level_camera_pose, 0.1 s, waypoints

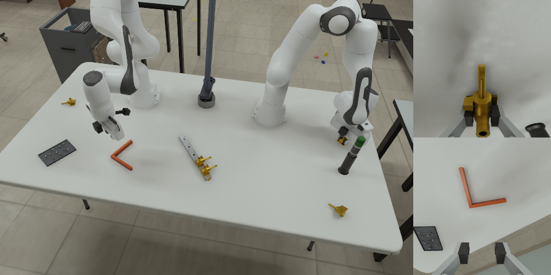R -391 884 873, 0 100 0, 70 0 -71, 34. L 705 1052 1015, -15 98 -13, 47 -5 -88, 22. Camera 1075, 1 72 70, 100 -2 0
R402721468500600500570500429034 L676763504485598487547495412022

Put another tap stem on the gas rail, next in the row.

R402721468500600500570500428034 L676763504485598487547495412000
